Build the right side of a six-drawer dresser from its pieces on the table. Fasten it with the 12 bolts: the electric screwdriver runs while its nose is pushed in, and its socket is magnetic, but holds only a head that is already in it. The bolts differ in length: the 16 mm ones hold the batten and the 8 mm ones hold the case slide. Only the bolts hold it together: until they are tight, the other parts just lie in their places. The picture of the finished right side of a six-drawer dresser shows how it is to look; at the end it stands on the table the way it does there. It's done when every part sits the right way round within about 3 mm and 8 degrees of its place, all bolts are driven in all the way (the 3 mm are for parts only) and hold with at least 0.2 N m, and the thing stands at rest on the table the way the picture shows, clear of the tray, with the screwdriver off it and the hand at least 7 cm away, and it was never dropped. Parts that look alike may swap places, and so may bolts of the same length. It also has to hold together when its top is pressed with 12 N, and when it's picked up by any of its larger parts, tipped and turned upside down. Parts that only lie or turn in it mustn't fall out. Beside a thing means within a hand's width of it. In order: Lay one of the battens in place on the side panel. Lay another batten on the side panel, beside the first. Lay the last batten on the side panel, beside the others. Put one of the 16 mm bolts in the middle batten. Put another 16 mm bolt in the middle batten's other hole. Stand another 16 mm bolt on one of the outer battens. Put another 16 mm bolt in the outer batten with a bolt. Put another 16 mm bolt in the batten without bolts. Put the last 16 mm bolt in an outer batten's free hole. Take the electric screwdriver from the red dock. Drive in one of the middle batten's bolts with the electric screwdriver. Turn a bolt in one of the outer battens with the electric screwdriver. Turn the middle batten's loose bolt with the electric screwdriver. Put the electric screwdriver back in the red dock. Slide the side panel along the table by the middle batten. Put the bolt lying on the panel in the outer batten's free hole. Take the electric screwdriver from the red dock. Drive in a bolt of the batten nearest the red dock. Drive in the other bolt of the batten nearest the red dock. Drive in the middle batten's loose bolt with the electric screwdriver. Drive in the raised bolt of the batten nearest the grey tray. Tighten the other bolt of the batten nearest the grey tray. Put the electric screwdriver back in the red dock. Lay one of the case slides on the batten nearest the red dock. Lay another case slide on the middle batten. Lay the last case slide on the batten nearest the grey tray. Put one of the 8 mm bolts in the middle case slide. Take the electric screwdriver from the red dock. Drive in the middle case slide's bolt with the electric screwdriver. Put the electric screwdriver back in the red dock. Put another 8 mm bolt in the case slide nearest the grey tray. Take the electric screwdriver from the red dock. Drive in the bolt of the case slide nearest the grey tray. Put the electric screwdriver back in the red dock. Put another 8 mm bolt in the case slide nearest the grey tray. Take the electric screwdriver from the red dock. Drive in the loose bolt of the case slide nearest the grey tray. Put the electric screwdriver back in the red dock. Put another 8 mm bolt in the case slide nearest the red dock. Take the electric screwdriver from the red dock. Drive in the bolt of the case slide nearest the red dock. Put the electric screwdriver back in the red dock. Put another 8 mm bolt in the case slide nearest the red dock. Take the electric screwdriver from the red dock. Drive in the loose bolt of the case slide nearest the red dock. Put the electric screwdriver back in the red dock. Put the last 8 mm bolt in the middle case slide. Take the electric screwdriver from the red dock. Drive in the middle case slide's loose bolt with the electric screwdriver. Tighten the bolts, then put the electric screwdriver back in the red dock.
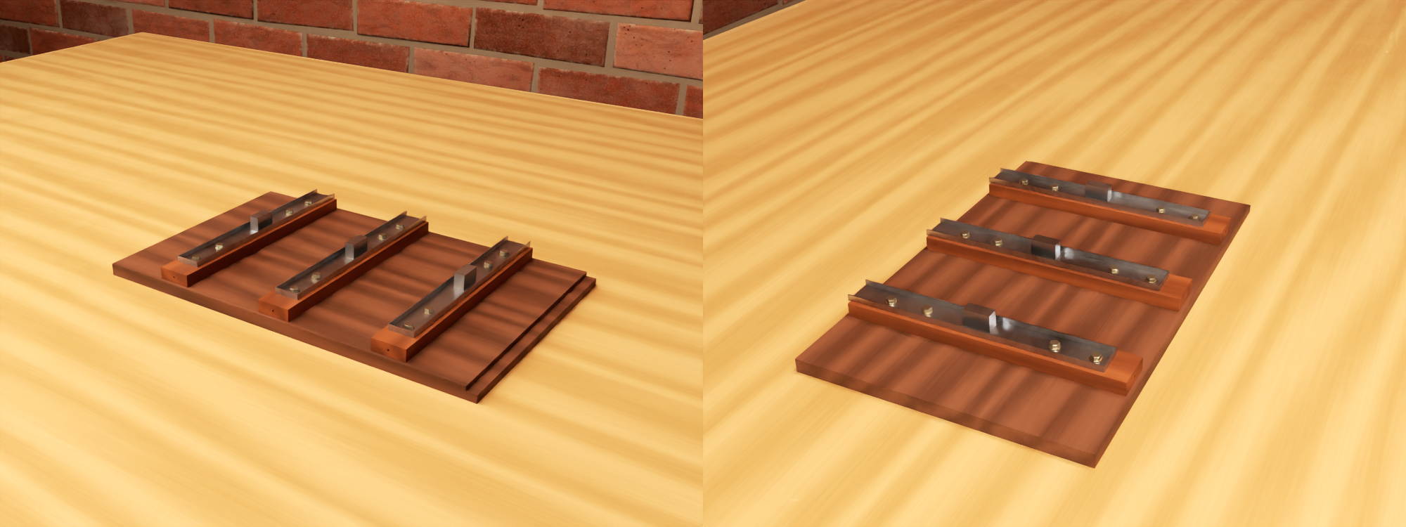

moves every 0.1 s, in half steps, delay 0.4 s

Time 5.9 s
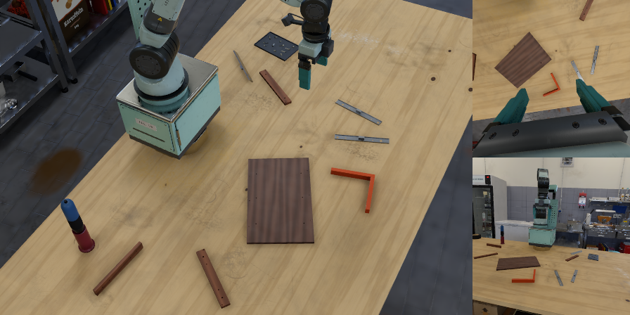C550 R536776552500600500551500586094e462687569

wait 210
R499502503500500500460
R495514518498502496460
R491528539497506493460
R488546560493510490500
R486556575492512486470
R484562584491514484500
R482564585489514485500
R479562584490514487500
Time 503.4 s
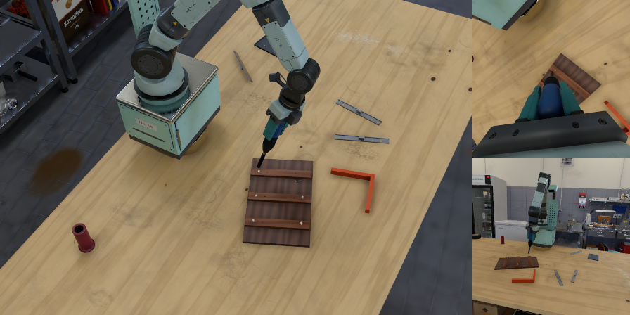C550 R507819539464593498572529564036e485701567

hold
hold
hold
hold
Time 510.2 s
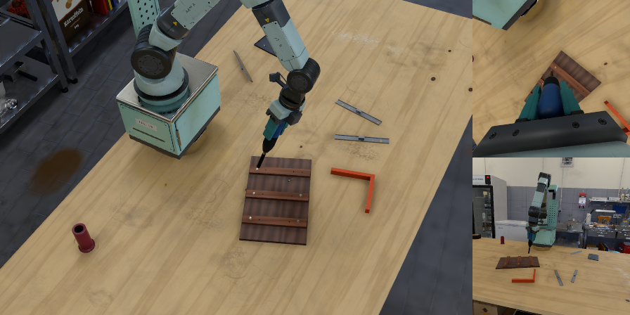C550 R507819539464593498572529564036e485701567

hold
hold
hold
R502496499500498500500
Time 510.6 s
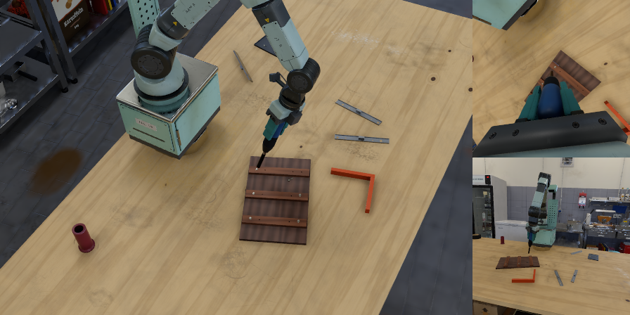C550 R507819539464593498572529564036e485701567

R514490487501492493500
R532480468500484487500
R552476445503472479500
R568476427506462471500
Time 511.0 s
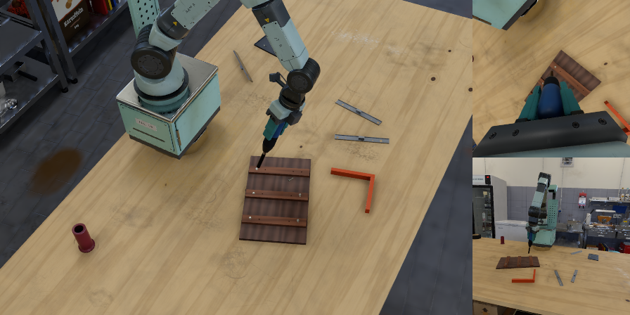C550 R507819539464593498571529564036e485701567

R571484419507456468500
R565492422508458470500
R552502435509466476500
R541508441509472481500
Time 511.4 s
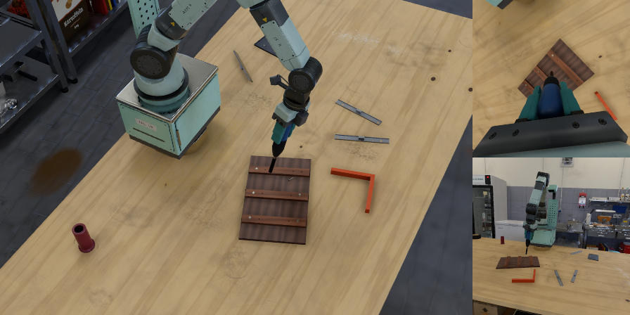C550 R514816531475597495564520574036e483699565

R525514464506482489500
R513518481504490494500
R506514495
hold
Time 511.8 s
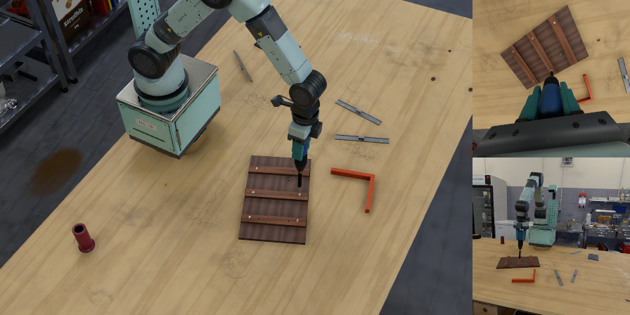C550 R527815516496600498544504590036e480700552

hold
hold
hold
hold
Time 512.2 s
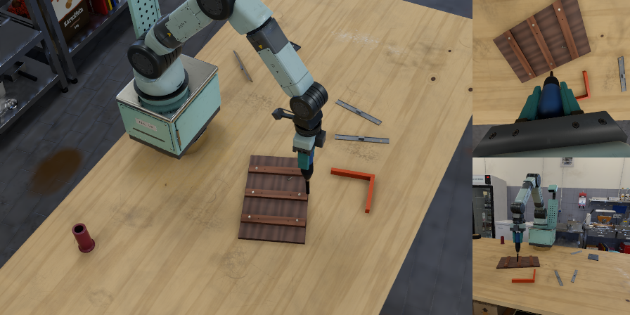C550 R529818512500600500538500593036e480704546

hold
hold
hold
hold
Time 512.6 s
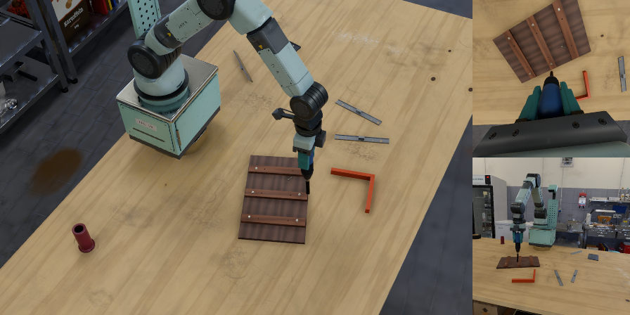C550 R529818512500600500538500593036e481704546

hold
hold
hold
hold
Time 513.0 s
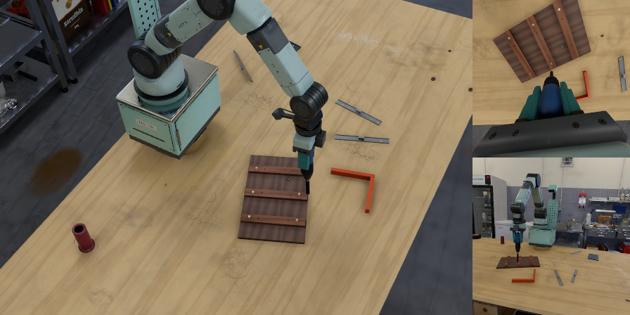C550 R529818512500600500538500593036e481704546

hold
hold
hold
hold
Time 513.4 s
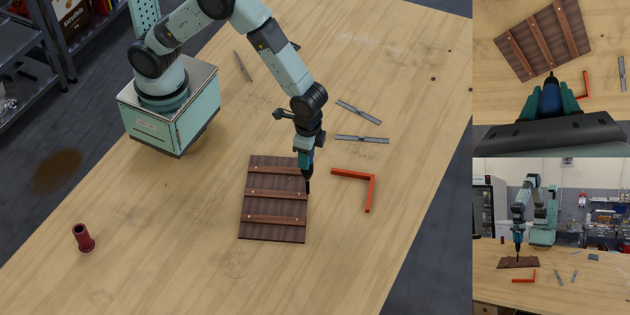C550 R529818512500600500538500593036e481704546

hold
hold
hold
hold
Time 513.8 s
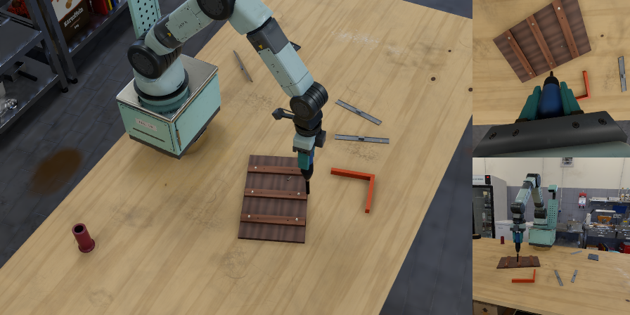C550 R529818512500600500538500593036e481704546

hold
hold
hold
hold
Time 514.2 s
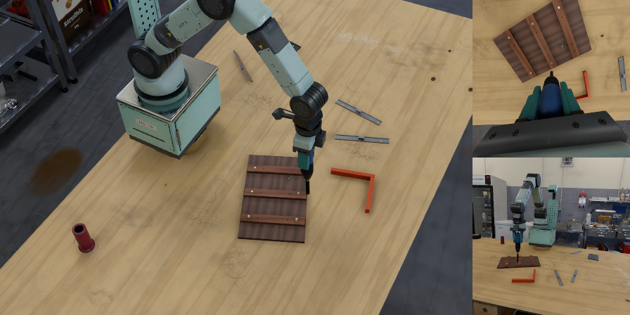C550 R529818512500600500538500593036e481704546

hold
hold
hold
hold
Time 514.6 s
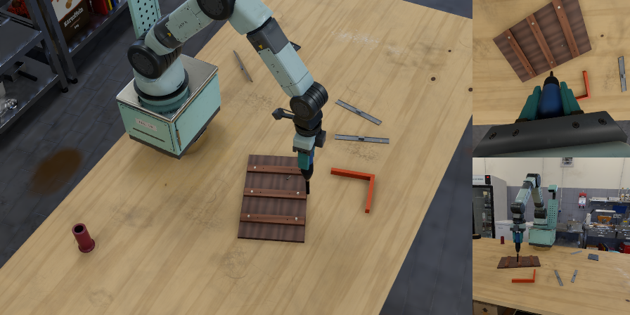C550 R529818512500600500538500593036e481704546

hold
hold
hold
hold
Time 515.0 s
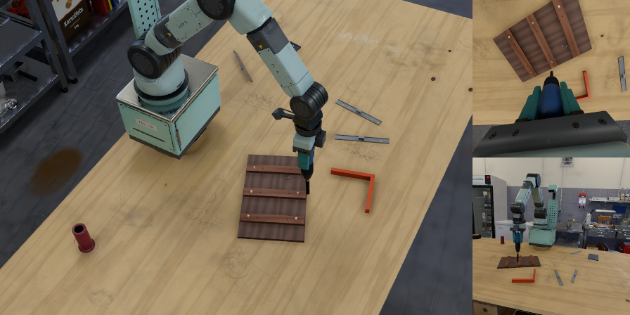C550 R529818512500600500538500593036e481704546

hold
R495498502
R482502508
R474506514
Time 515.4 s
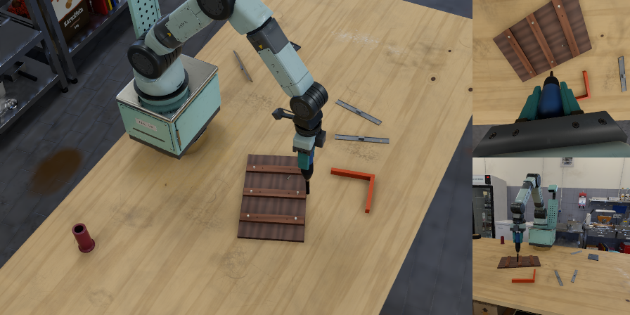C550 R529818512500600500538500593036e481704546

R475510513
R484508509
hold
hold
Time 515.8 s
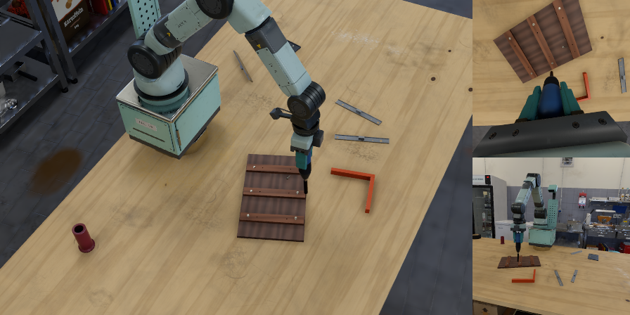C550 R527819513500600500538500593036e480703546

hold
hold
hold
hold
